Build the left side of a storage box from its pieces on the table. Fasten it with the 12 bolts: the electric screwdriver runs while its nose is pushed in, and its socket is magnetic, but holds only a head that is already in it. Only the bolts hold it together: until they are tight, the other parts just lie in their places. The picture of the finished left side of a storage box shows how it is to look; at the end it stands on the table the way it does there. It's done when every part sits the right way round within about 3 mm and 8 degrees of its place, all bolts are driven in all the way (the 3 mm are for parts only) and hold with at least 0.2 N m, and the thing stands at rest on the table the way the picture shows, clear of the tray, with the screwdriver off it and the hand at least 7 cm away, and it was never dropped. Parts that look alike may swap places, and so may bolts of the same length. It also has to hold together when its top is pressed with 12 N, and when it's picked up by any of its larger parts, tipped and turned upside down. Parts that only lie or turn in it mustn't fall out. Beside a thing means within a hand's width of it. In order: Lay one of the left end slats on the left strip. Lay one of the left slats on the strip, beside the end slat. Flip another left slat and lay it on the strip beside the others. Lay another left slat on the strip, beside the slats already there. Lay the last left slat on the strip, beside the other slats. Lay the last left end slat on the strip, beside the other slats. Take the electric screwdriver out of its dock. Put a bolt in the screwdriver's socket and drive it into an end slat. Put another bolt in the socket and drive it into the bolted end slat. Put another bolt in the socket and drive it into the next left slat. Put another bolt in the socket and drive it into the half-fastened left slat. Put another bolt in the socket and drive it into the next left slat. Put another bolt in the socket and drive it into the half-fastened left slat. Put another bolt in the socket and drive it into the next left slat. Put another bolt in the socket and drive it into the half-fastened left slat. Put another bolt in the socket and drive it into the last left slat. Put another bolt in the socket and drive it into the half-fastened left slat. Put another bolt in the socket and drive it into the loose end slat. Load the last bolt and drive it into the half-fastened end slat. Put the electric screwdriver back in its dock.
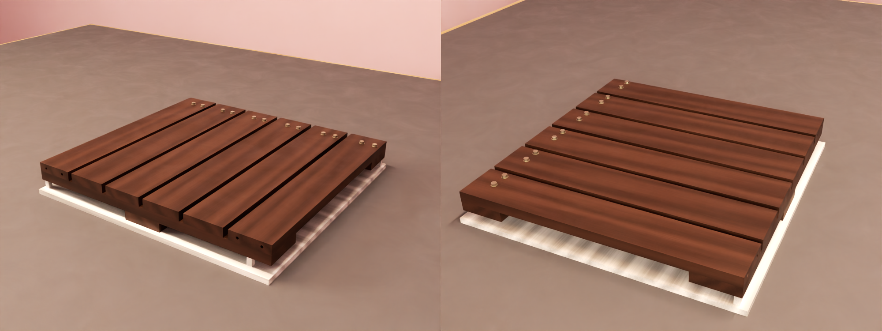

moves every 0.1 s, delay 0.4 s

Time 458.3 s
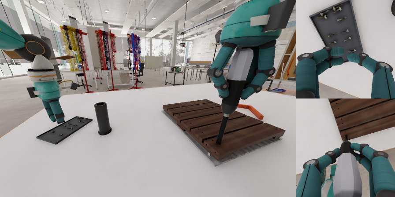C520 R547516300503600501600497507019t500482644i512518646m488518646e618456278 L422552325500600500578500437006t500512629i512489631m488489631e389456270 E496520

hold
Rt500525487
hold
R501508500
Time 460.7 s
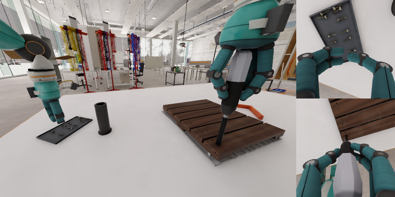C520 R547517300503600501600497507018t500483644i512518645m488518646e617456278 L422552325500600500578500437006t500512629i512489631m488489631e389456270 E496520

hold
R501511499
hold
R501511500
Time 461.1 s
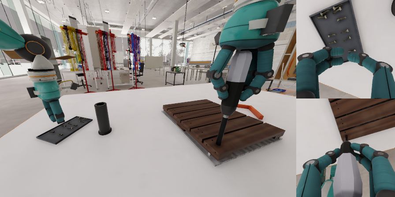C520 R547517300503600501600497507018t500483644i512518645m488518646e617456278 L422552325500600500578500437006t500512629i512489631m488489631e389456270 E496520

hold
hold
hold
hold
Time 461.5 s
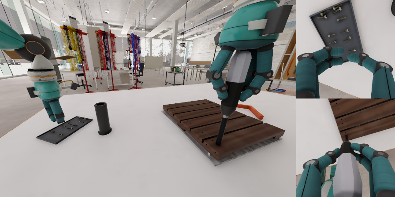C520 R547518300503600501600497507018t500483644i512519645m488518646e617456278 L422552325500600500578500437006t500512629i512489631m488489631e389456270 E496520

R501510499
hold
hold
hold
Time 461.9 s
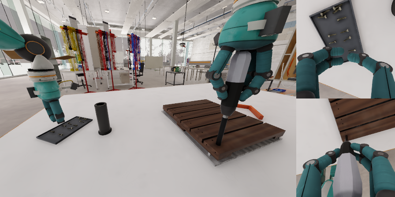C520 R547518300503600501600497508018t500483644i512518645m488518646e617456278 L422552325500600500578500437006t500512629i512489631m488489631e389456270 E496520

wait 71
L500501501
R501508500 L501503502
R501506500 L501507503500501500500
R501502500 L502511504500502500500
R501496499t500527486i500478491m500477491 L502514504500502500500
